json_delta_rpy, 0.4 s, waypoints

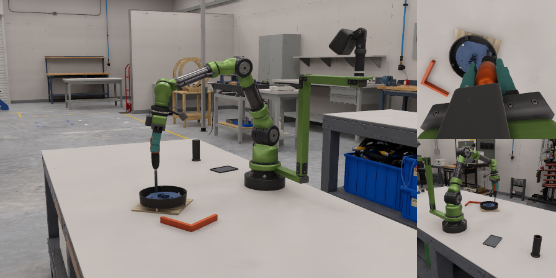R 477 18 201, 17 -4 -99, -26 -97 0, 35. Camera 932 1552 513, -39 -90 -17, -92 40 0

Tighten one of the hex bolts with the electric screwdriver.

{"arm": {"position": {"x": 0.0, "y": 0.0, "z": -4.0}, "rotation": {"roll": -0.1, "pitch": 0.1, "yaw": 0.0}, "grip": 0.00}}
